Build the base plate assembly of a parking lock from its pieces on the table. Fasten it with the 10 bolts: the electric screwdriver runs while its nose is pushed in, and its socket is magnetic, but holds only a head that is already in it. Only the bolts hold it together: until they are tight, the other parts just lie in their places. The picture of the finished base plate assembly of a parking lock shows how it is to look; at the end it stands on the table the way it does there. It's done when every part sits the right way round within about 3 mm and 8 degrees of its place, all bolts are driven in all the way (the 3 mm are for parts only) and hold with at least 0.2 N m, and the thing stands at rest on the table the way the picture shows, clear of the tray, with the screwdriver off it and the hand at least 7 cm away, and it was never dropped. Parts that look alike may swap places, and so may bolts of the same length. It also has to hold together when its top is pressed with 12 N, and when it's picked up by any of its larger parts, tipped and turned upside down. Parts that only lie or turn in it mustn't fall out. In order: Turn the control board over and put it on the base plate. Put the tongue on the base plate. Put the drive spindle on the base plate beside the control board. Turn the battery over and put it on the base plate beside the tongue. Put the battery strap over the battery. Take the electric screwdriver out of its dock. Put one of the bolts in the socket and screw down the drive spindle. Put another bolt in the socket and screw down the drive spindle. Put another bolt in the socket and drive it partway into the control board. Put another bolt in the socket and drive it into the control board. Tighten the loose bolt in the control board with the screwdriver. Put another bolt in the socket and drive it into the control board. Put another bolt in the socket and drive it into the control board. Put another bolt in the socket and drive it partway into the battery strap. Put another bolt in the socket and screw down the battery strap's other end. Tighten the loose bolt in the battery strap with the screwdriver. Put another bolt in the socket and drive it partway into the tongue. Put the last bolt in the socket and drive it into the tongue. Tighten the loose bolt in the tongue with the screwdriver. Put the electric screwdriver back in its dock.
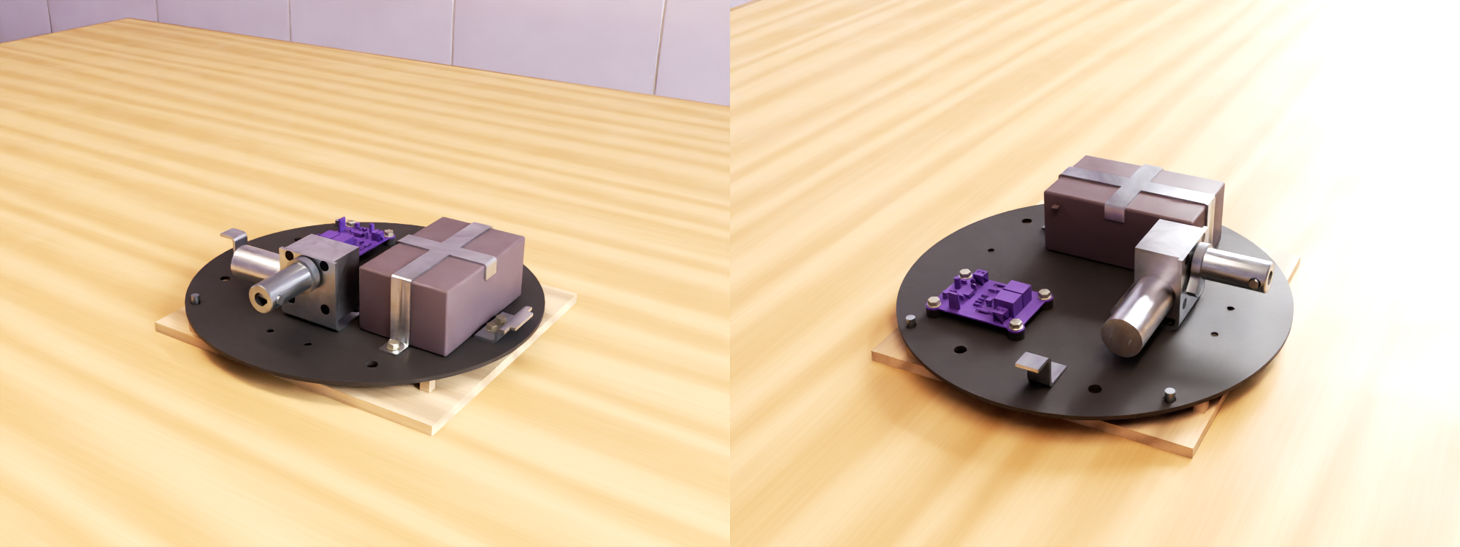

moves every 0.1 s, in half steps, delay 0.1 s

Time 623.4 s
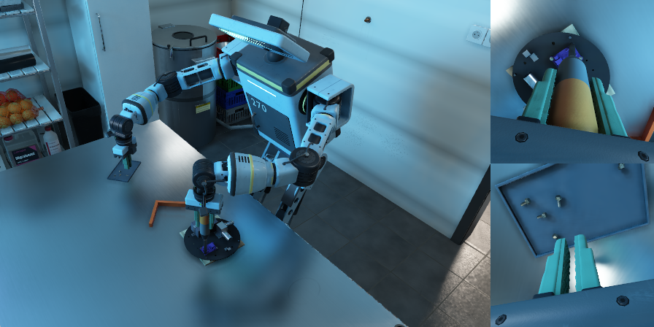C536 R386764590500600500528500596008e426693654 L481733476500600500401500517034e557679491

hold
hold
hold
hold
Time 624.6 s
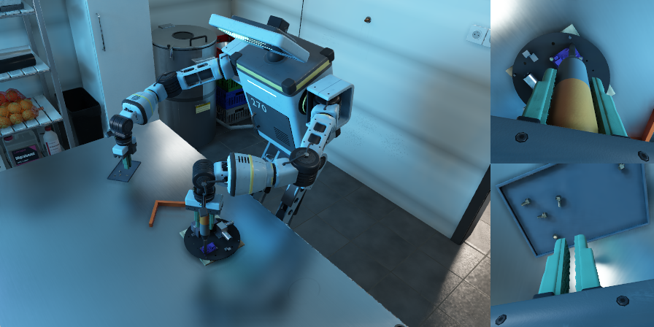C536 R386764590500600500528500596008e426693654 L481733476500600500401500517034e557679491

hold
L500512500
hold
hold
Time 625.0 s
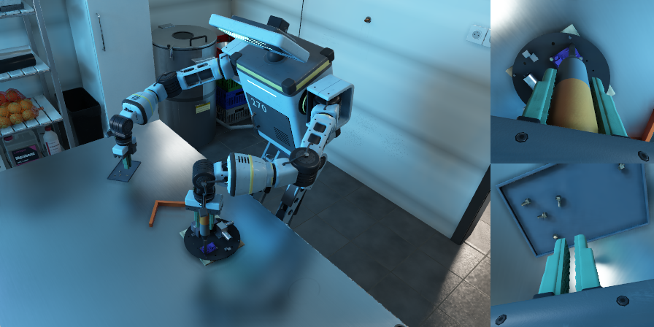C536 R386764590500600500528500596008e426693654 L481734476500600500401500517034e557679491

hold
hold
L500512500
hold
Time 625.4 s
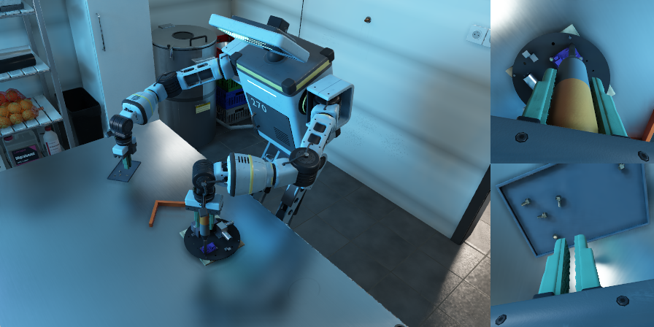C536 R386764590500600500528500596008e426693654 L481734476500600500401500517034e556679491

hold
hold
L500512500
hold
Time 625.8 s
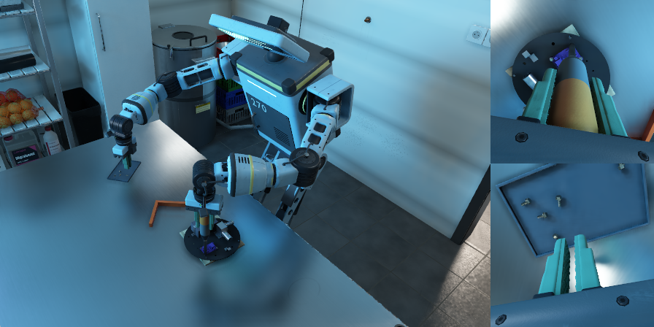C536 R386764590500600500528500596008e426693654 L481734476500600500401500517034e557679491

hold
hold
L500512500
hold
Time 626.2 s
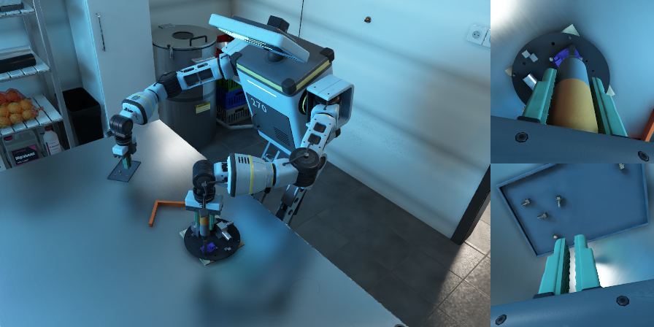C536 R386764590500600500528500596008e426693654 L481734476500600500401500516034e557679491

hold
hold
L500514500
hold
